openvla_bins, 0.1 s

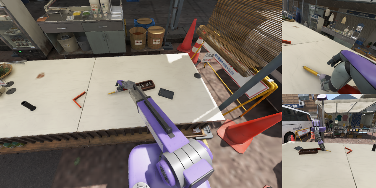R -223 -56 1055, -41 53 75, -39 -84 38, 51, tips 16 18 121, 21 82 123, 4 85 123, -12 84 120, -28 86 105. Base. Head -5 54. Camera 1653, 0 -59 -81

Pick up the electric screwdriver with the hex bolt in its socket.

134 126 130 129 118 130 32 128 130 127 128 126 127 128 126 128 128 128 128 128 128 128 128 128 128 128 128
